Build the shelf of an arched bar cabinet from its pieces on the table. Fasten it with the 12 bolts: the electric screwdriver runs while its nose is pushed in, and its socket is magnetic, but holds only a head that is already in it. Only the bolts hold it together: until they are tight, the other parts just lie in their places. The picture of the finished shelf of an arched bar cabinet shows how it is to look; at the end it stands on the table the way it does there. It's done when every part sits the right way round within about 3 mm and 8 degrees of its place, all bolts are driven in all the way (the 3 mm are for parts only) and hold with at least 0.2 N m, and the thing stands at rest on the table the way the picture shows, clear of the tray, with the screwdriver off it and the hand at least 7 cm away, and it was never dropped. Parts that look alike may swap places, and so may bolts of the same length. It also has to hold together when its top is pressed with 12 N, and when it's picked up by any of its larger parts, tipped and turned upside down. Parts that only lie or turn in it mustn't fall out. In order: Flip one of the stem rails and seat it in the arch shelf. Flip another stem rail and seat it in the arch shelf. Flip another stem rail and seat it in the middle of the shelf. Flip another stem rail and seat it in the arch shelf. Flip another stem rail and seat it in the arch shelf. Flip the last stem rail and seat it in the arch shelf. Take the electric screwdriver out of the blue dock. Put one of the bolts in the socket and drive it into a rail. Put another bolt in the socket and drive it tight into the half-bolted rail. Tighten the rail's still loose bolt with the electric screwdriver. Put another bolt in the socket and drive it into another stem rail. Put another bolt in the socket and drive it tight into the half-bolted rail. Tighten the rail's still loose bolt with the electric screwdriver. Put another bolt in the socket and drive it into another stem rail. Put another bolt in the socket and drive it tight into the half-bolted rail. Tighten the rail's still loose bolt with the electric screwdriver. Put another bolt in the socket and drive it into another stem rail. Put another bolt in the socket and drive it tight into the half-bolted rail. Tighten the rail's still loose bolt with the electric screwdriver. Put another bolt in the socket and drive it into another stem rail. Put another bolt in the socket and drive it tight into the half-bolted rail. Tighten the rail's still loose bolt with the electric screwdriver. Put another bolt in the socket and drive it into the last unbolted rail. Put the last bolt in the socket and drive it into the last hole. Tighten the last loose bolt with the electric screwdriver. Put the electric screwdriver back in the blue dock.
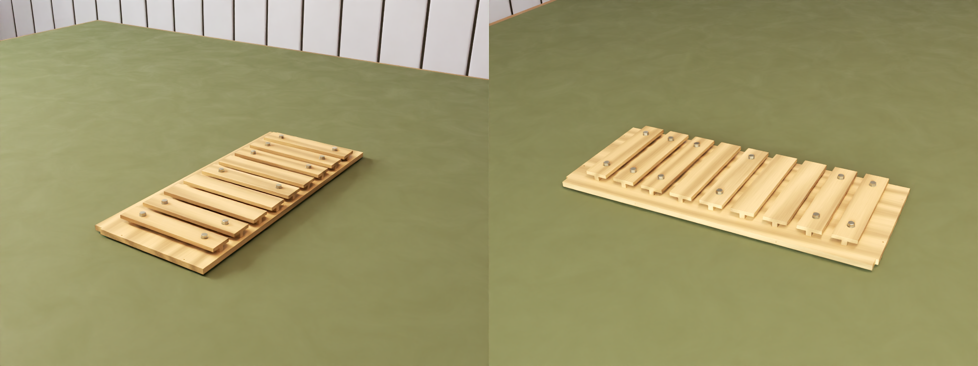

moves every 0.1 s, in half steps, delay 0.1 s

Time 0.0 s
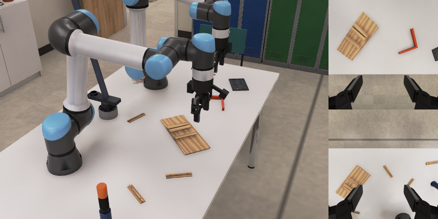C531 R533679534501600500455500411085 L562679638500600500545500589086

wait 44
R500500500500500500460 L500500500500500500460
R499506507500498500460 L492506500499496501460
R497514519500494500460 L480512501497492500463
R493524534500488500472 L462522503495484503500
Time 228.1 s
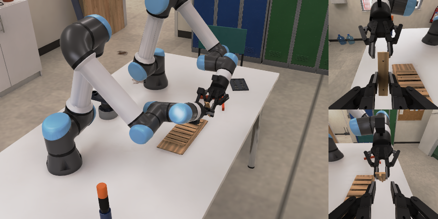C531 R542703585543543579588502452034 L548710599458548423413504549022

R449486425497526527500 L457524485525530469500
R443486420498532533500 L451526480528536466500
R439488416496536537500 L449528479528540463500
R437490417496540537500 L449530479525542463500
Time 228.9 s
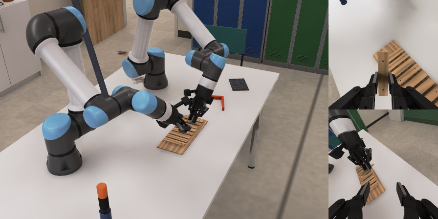C531 R517697550552567553543533416059 L527721592462588471462513591022

R439488418499546534500 L449530479522554466500
R439488421499546534500 L449528479521554465500
R438490420502548534500 L451528477521556465500
R436490419500548533500 L449528476521556468500
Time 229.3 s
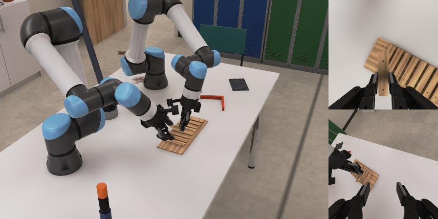C531 R503695533549579536503540409059 L517728587481598499504502600022

R439488416502548531500 L453530477520552469500
R440486411502548531500 L461532481517546472500
R440488411502550531500 L471536485513536479500
R439488416500548530500 L481538488508524488500
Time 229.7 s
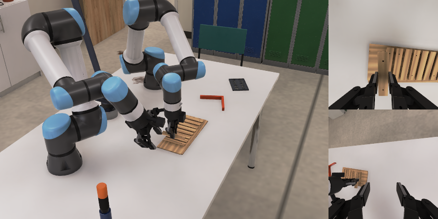C531 R489693514542588522462539416059 L507734583505599515539484591022

R436490416499550528500 L487538494504514493500
R436488416500550527500 L494528497
R437488417500548527500 L497516500
R436488416500548527500 L500506500
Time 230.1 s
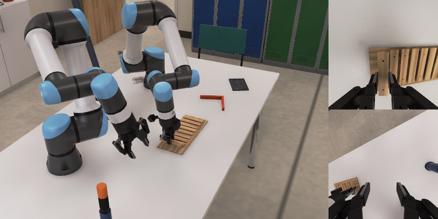C531 R475690497530595510428530438059 L505741582511598517546479586022

R433488416500548527500
R433488416497546527500
R433492416496546526500 L500500500
R440494420496542523500
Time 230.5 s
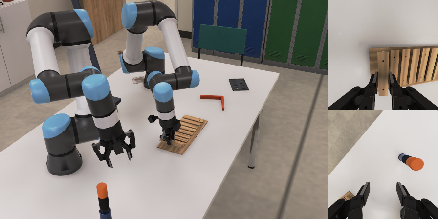C531 R461688479514599502407514468059 L505741582511598517546480587022

R449498431498536520500
R462504447497528516500
R475510465496518513500
R489512479497510506500
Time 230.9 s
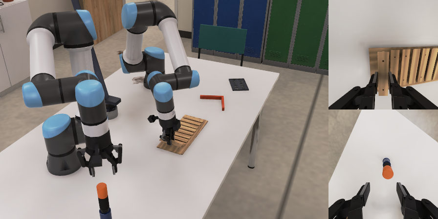C531 R450688466502600499400502491059 L505741582511598517546480587022

R497508492497504503500
R500504497
hold
hold
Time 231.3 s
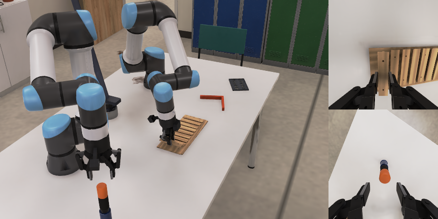C531 R449689464500600498400500494059 L505741582511598517546480587022

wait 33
R500502500 L500502500
R497506500 L500508500
R497514500 L499514501
R497522500 L499518501
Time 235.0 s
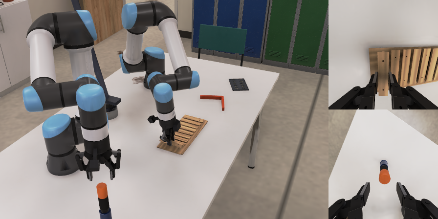C531 R449690464500600498400500494059 L505743582511598517546480587022

R497532500500500500492 L499516501
R497540500 L500514500
R499544501 L500508497
R500546500 L500506500
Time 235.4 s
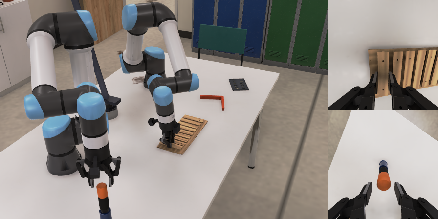C531 R449698464500600499400500494051 L505746582511598517546480587022

R500544500
R500542500
R500534500
R497524500
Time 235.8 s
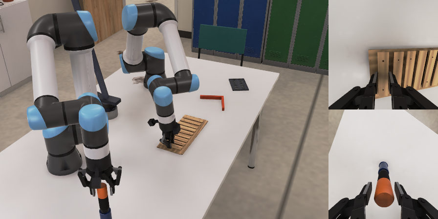C531 R449707464500600499400500494051 L505746582511598517546480587022

R497512500
hold
hold
R500500500500500500464 L500502500501500499514
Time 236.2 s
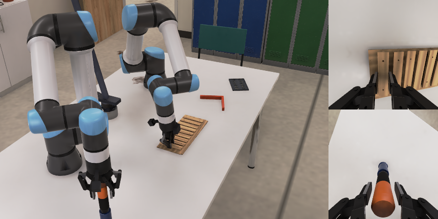C531 R448710465500600498400500494051 L505746582511598517546480587022

L500502500501500499504
L500502500500500500500
L500502500
hold
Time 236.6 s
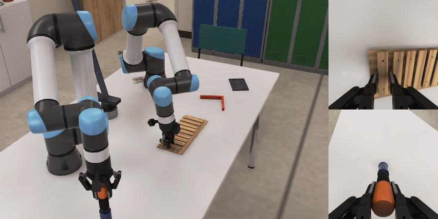C531 R448710464500600498400500494033 L505746582511598518546479587026

hold
hold
hold
hold
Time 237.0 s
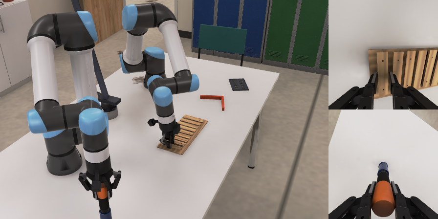C531 R448710464500600498400500494033 L505746582511598517546479587025

hold
hold
hold
hold
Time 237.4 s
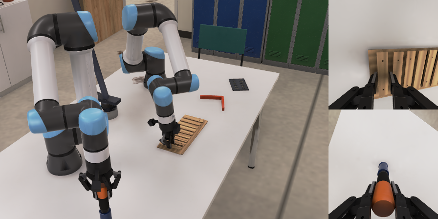C531 R448710464500600498400500494033 L505746582511598517546479587025

hold
hold
hold
hold
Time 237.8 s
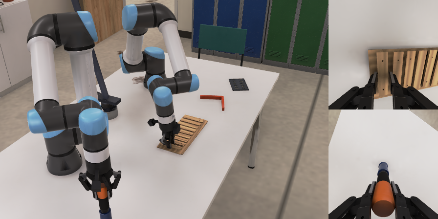C531 R448710464500600498400500494033 L505746582511598517546479587026

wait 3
L500498500
L500494500
L500484500
L501470501
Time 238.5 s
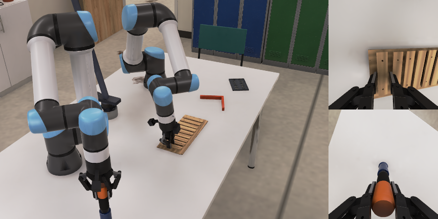C531 R448710464500600498400500494033 L505746582511598517546479587026

L509462511
L520464526500500503483
L535474545500498503500
L546484560500498503500
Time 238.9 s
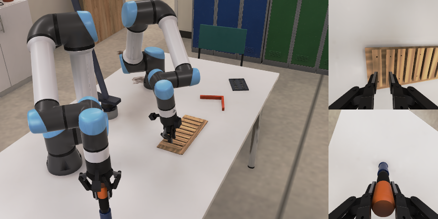C531 R448710464500600498400500494033 L507739585510598517546480587015

L552492571499498504500
L554496578499496504500
L557496583499494501500
L561494587499494501500
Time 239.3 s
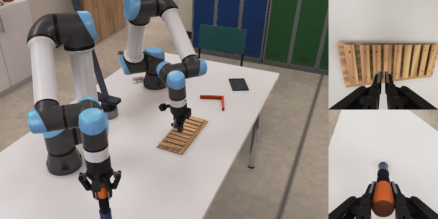C531 R448710464500600498400500494033 L518736599507598516544482588008

L563494586499494504500
L563498583500494503500
L560500580499494501500
L557500580499492501500
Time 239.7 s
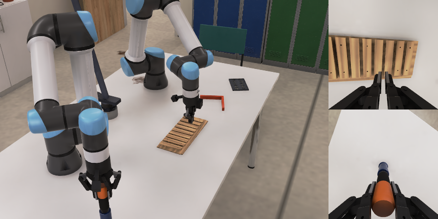C531 R448710464500600498400500494033 L532736618504599515541485590008

L557498580499490501500
L558498579499490501500
L560498580499490501500
L560496580499488501500
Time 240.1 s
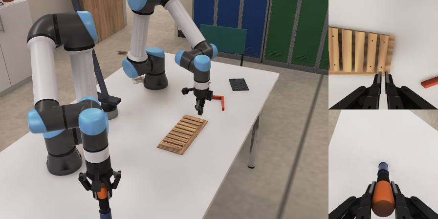C531 R448710464500600498400500494033 L544735635501599513535488593008

L560496583499488501500
L561496584499488501500
L561498584497488500500
L561498582499486499500
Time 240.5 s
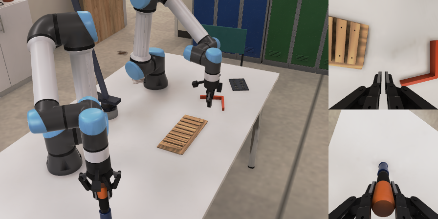C531 R448710464500600498400500494033 L558735653499599511527490596008

L559500577499486499500
L559500577500488500500
L562500580500488500500
L564498584499488499500
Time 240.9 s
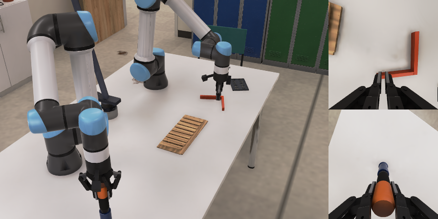C531 R448710464500600498400500494033 L571735670497600508517493598008

L564498584499488499500
L563496583499488499500
L560498580499490499500
L561500582497490497500
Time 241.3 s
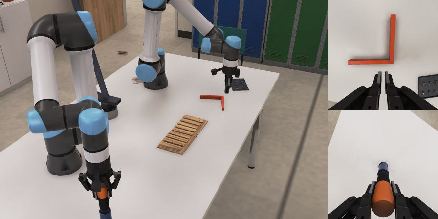C531 R448710464500600498400500494033 L585734688497600506508495600008

L561500582497492497500
L563500583500492497500
L560500583500492497500
L558498582499494499500
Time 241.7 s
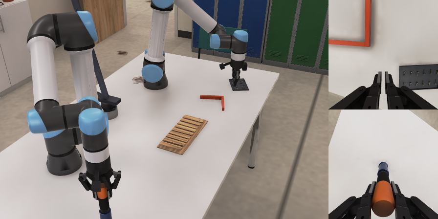C531 R448710464500600498400500494033 L598734706498600503502497600008

L558496582500496497500
L560496583500496497500
L555498576500496497500
L549498565500498497500
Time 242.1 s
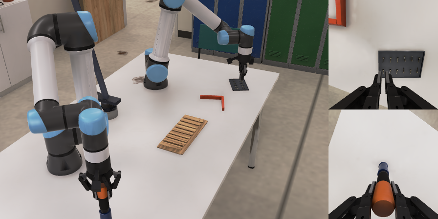C531 R448710464500600498400500494033 L611733724499600501498498600008

L538500550500500497500
L526500534
L514500518
L506500505
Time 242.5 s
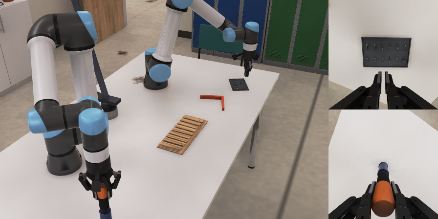C531 R448710464500600498400500494033 L620733735500600501497499600008

hold
hold
hold
hold
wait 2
